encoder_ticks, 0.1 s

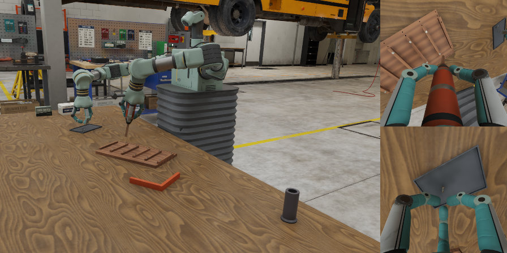R joints 79 25 -82 67 -135 108 34, 608 -176 41, 0 0 -100, -90 44 0, 14, tips 0 -15 132, 13 8 133, -13 7 132. L joints 111 49 -119 95 -78 72 -46, 524 227 158, 2 -40 -92, 50 -79 35, 25, tips 0 21 145, 17 -10 145, -18 -10 145. Torso joints 292. Base. Camera 1074 1505 502, -54 -80 -27, -83 55 4
2944,2328,1110,2816,513,3272,2438,14,0,-15,132,13,8,133,-13,7,132,3313,2604,692,3124,1163,2865,1527,25,0,21,145,17,-10,145,-18,-10,145,292,0,0,2048

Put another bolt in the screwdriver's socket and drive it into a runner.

2915,2327,1116,2810,504,3240,2455,14,0,-15,132,13,7,132,-12,8,132,3315,2604,692,3125,1162,2867,1527,10,-1,-4,130,-18,10,115,20,7,113,292,0,0,2048
